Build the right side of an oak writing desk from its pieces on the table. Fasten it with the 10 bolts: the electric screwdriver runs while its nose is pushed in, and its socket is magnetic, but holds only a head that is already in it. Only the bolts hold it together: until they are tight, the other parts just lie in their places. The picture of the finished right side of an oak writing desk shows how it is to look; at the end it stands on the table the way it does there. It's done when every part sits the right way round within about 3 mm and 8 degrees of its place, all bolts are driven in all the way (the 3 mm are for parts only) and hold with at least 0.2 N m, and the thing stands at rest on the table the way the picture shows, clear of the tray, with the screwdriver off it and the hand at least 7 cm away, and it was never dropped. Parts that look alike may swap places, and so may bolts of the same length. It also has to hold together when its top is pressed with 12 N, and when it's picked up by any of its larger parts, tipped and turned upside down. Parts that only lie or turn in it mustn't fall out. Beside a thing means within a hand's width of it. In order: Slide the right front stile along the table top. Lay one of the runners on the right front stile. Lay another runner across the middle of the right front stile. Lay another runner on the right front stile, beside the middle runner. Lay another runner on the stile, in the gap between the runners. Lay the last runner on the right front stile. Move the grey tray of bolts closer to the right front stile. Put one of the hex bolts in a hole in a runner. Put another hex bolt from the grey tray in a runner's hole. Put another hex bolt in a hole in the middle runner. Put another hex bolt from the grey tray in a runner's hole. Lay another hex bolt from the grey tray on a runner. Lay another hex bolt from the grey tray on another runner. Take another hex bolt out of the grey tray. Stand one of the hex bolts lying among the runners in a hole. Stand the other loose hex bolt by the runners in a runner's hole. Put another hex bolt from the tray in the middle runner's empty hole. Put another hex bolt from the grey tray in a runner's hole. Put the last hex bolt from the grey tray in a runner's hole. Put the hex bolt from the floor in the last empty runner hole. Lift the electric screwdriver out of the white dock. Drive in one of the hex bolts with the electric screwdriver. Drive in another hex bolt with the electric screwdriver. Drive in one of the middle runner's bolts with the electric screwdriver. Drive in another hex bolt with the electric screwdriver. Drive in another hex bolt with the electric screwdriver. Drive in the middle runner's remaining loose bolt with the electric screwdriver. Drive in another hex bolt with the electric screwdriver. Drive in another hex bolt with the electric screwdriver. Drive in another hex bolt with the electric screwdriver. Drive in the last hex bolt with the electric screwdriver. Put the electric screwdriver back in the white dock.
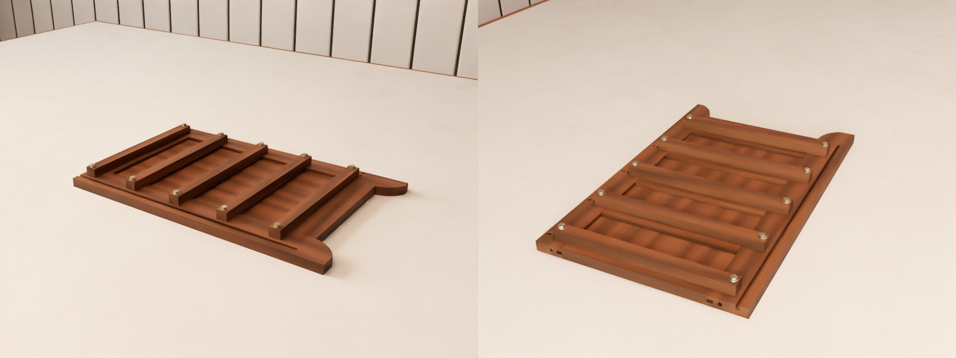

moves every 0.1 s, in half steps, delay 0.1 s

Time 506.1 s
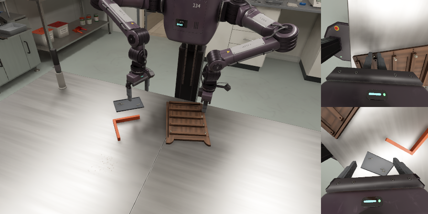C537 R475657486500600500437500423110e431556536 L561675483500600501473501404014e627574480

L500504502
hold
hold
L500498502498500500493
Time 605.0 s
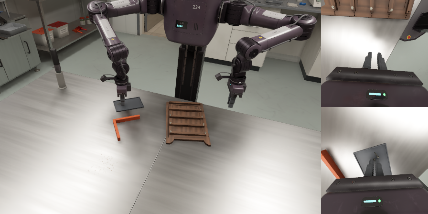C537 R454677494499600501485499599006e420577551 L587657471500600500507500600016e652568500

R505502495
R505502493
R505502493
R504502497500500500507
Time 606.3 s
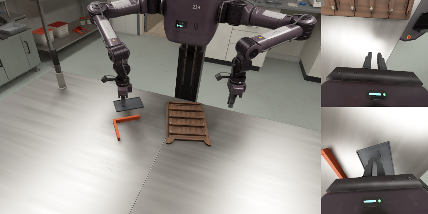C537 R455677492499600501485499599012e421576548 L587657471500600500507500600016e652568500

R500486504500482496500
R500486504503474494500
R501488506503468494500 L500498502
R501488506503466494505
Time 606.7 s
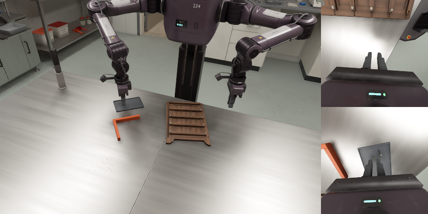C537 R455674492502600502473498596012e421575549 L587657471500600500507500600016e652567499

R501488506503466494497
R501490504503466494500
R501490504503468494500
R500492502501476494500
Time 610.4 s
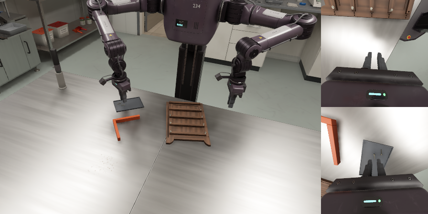C537 R455671493507599507438499578014e421572549 L587657471500600500507500600016e652567499

R485524492500502500500
R487526492
R490520497500502500500
R496514500
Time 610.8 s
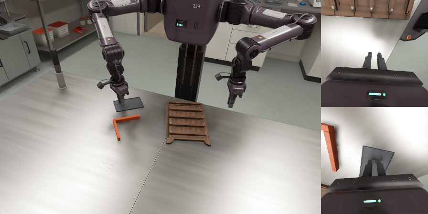C537 R453676491508599507439499579014e422574547 L587657471500600500507500600016e652567499

R500508500
R500504500
R500500502500500500486
hold
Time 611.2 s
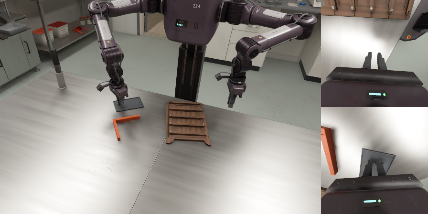C537 R452678490508599507439499579014e422575547 L587657471500600500507500600016e652567499

hold
hold
hold
hold
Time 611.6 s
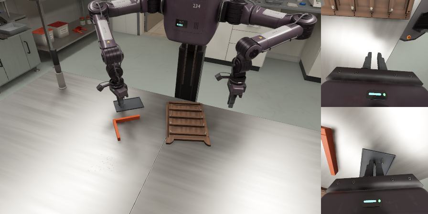C537 R452678490508599507439499579006e422575547 L587657471500600500507500600016e652567499

hold
hold
R500500502
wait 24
R500496502
R500490502
R504482502496496498500e495486505
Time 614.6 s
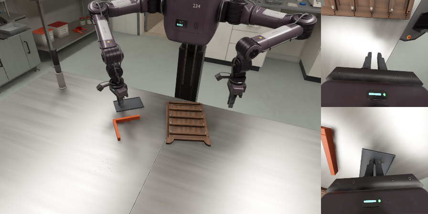C537 R452678490508599508439499579006e422575547 L587657471500600500507500600016e652567499

R512474503491488495500
R526470505481476490500
R539470507472466484500
R553476509460452481500
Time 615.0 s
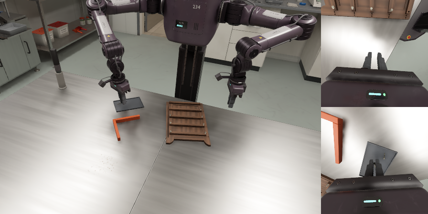C537 R456672491513599499429510570006e419573552 L587657471500600500507500600016e652568500

R565480510448442477500
R573484511440438480500
R575486513435438484500
R573482513431442489500
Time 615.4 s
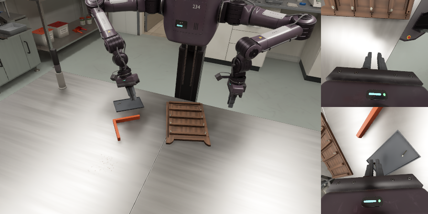C537 R471668493534590471412541523006e414574569 L587657471500600500507500600016e652568500

R573480511426446493500e496512562
R573478513424450499500
R570480517421454504500
R568484517423462506500
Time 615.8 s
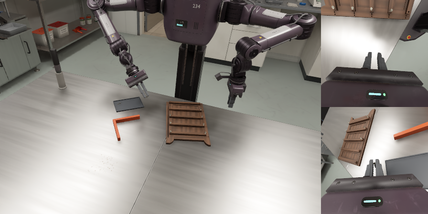C537 R487664495554565446416539463006e413577583 L587657471500600500507500600016e652568499

R565486516425470507500
R553492515437476506500
R539500513453484504500
R523506509471492502500e507524475
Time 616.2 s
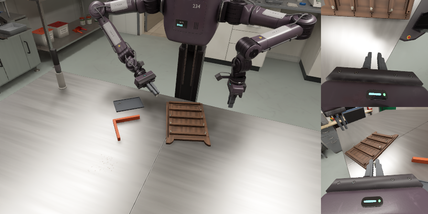C537 R500662498565536433426508433006e414584583 L587657471500600500507500600016e652568499

R511508505488496502500
R504504502496498501500
hold
hold
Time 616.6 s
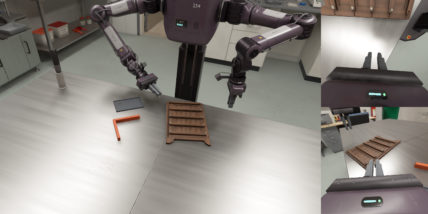C537 R502663499566531432428500430006e415587580 L587657471500600500507500600016e651567499

hold
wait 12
R504500497
R511502491
R521504480
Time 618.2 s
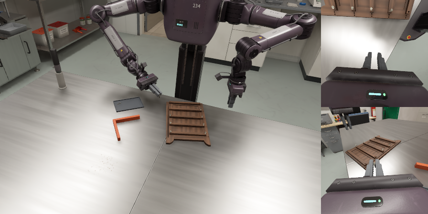C537 R503663498566531432428500430006e415588579 L587657471500600500507500600016e651567499

R530504471
R537506464
R539508465
R539510465
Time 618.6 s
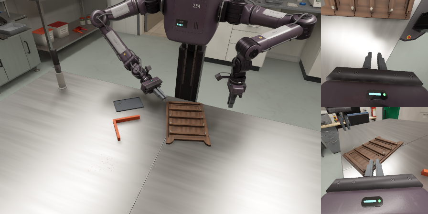C537 R510665491566531432428500430006e417592572 L587657471500600500507500600016e651567499

R536510466
R528508473
R516508484
R507508495e506508483
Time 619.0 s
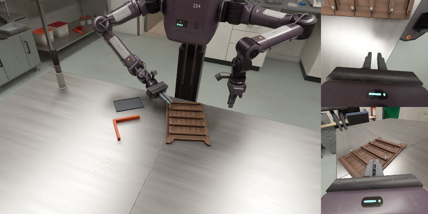C537 R517667484566531432428500430006e421598564 L587657471500600500507500600016e651567499

R502508500
R500508502
R498506502
R498508502
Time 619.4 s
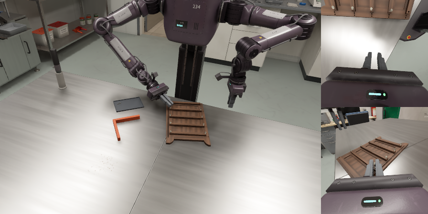C537 R518669483566530432428500430006e422599562 L587657471500600500507500600016e652568500

hold
hold
hold
hold
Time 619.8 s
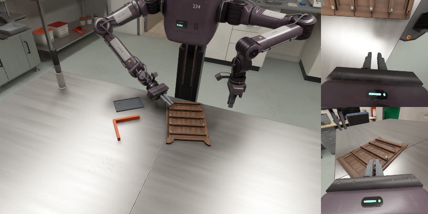C537 R518669483567530432428500430006e422599562 L587657471500600500507500600016e652568499

hold
hold
hold
hold
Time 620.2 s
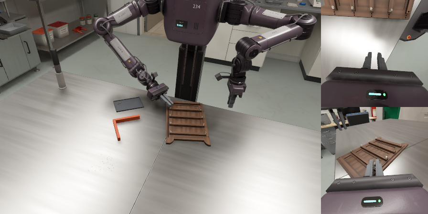C537 R518669483567530432428500430006e422599562 L587657471500600500507500600016e651568499

hold
hold
hold
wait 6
R498502502
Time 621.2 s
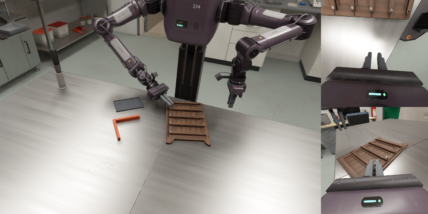C537 R518669483567530432428500430006e422599562 L587657471500600500507500600016e652568499

R498498504
R498496504500502502500
R498496504
hold
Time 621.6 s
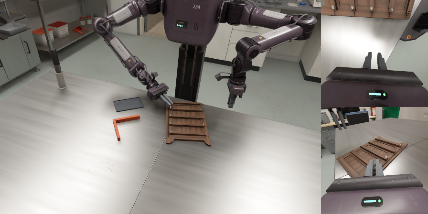C537 R517668483566531431428500431006e422599562 L587657471500600500507500600016e652568499

R500502502
R500504500
hold
R500502502
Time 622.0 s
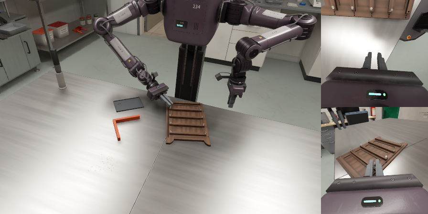C537 R517669483566531431428500431006e422599562 L587657471500600500507500600016e652568499

R500504502
hold
hold
hold
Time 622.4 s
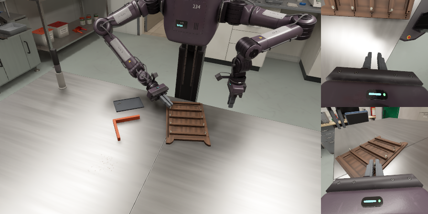C537 R517670483566531431428500431006e423600562 L587657471500600500507500600016e652568499

hold
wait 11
R500500502
R500502504500500500515
R500502504500500500510
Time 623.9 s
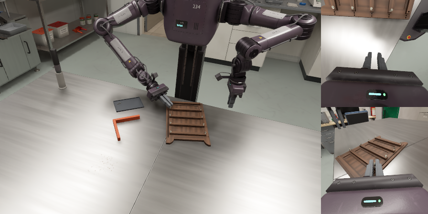C537 R517670483566531431428500431006e423600562 L587657471500600500507500600016e652568499

hold
hold
hold
hold
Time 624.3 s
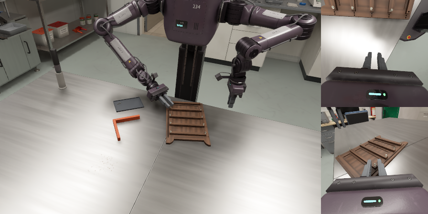C537 R517670484566531431428500431016e423600562 L587657471500600500507500600016e652568499

hold
hold
hold
hold
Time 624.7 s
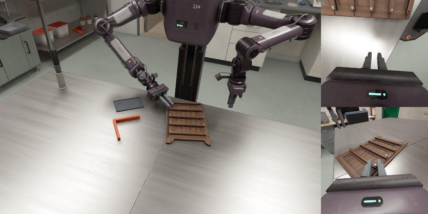C537 R517670484566531431428500431016e423600562 L587657471500600500507500600016e652568499

hold
hold
hold
hold
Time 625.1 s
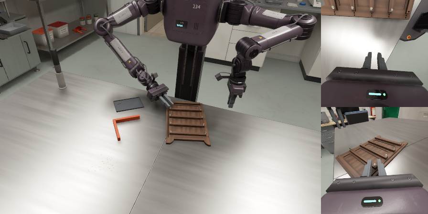C537 R517670484566531431428500431016e423600562 L587657471500600500507500600016e652568499

hold
hold
hold
hold
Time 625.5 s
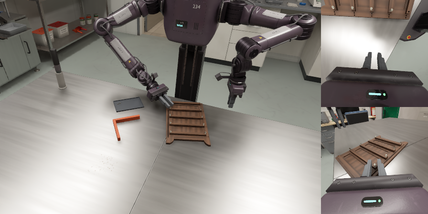C537 R517670484566531431428500431016e423600562 L587657471500600500507500600016e652568499

hold
hold
hold
hold
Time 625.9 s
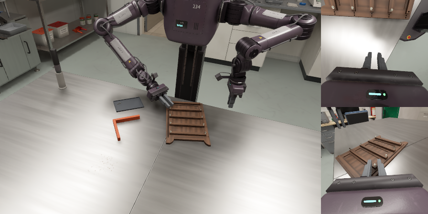C537 R517670484566531431428500431016e423600562 L587657471500600500507500600016e652568499

R498498502
R496494503
R493484507
R493476511
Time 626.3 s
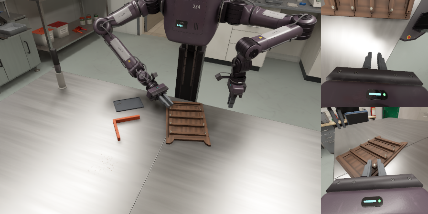C537 R517669484566531431428500431016e422599562 L587657471500600500507500600016e652568499

R488470513506502497503
R482468512515506490500
R476472511529512481500
R470482510543520475500
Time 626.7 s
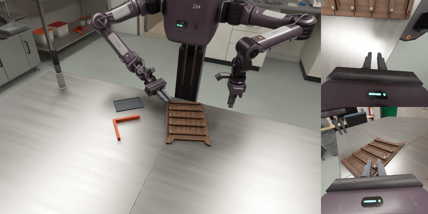C537 R513663486565533432426509434016e419595567 L587657471500600500507500600016e652568499

R465492506555528466503e485470522
R461502505563534462495
R457508505567540460500
R455510504570546458500
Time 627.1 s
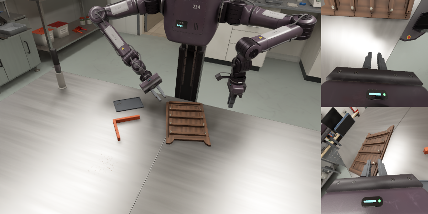C537 R505662487560547435422552466019e416588573 L587657471500600500507500600016e652568499

R457508505567548460505
R459508507565552462500
R459508507565556464500e496480503
R457506505563558465500
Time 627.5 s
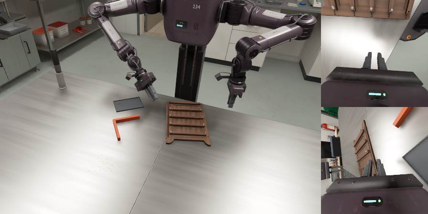C537 R496664488551562441441576528014e414585577 L587657471500600500507500600016e652568499

R457506505559562467500
R457508507556566469500
R459508507554566470500
R459508505554570472500
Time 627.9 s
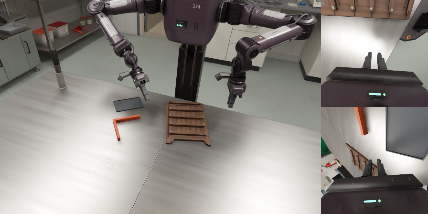C537 R486666489541575449485561578014e413582578 L587657471500600500507500600016e652568499

R459506505552574474500
R459506505547576476500e500494480
R457506507545576479500
R457506507543578481500
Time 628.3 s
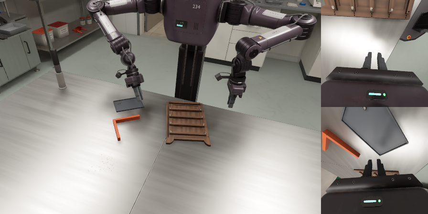C537 R477668490530586459542526587014e413581576 L587657471500600500507500600016e652568499

R457506507538582485500
R457506509536584486500
R463504507531574490500
R471502506523558493500e505496476
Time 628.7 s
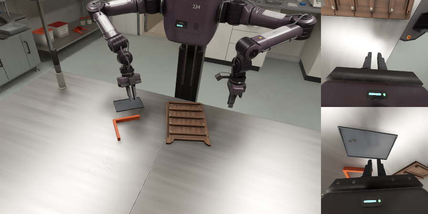C537 R467669492518594470588499548014e414581572 L587657471500600500507500600016e652568500

R477500505515548496500
R479500503512544498500
R479502505514542498500
R477502505512544498500
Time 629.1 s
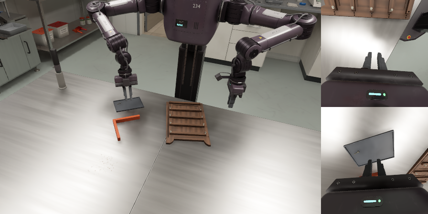C537 R462669492511596476599492513014e415581569 L587657471500600500507500600016e652567499

R479502503512544499500
R479500503512544499500
R477500503510544501500
R479502505508544501500
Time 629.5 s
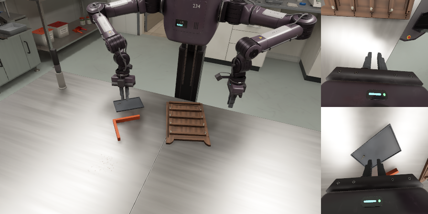C537 R457670493504598482597492478014e416582566 L587657471500600500507500600016e652567499

R479502505508544501500e504498482
R479502505508544503500
R481500504508540503500
R485502504506534503500
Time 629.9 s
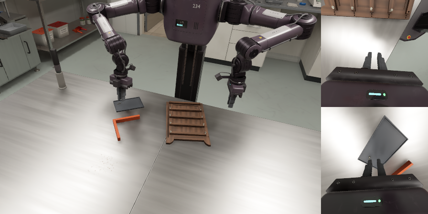C537 R452670493498599488584496447014e416582563 L587657471500600500507500600016e652567499

R485500504504530502500
R485500504504530502500
R486500502504528502500
R488500502504524502500
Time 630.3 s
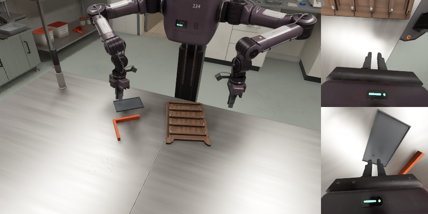C537 R448671494493599493568500426014e417583560 L587657471500600500507500600016e652567499

R494500503502516502500
R498500504
hold
hold
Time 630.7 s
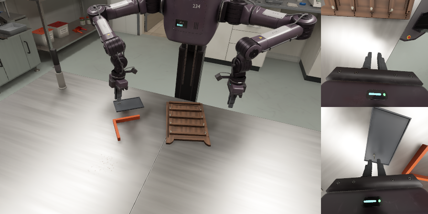C537 R447671494491599494562501422014e418583559 L587657471500600500507500600016e652567499

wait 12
R504504502
R507510507
R511518511
R514524514
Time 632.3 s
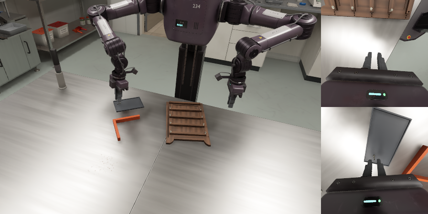C537 R448672495491599494562501422014e418583559 L587657471500600500507500600016e652567499

R514524514
R507520509500498500500
R501514504
R500508502
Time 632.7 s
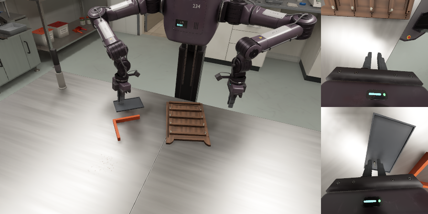C537 R450677497491599494563501422014e418586559 L587657471500600500507500600016e652567499

hold
R500502502500500500486
hold
hold
hold
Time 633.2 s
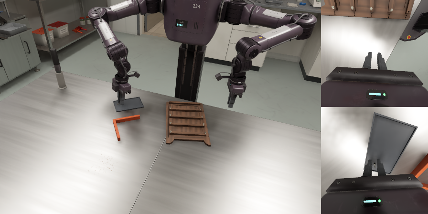C537 R450678497491599494563501422014e419586559 L587657471500600500507500600016e652567499

hold
hold
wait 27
R498498504
R500494504
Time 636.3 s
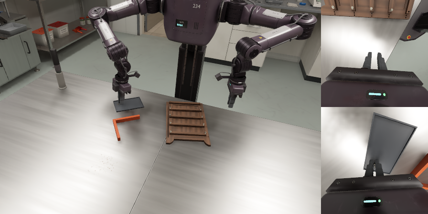C537 R451678497491599494563501422006e419586559 L587657471500600500507500600016e652567499

R502484502498498498500
R504476502498490498500
R509474505496476498500
R517474508494458497500e490482515
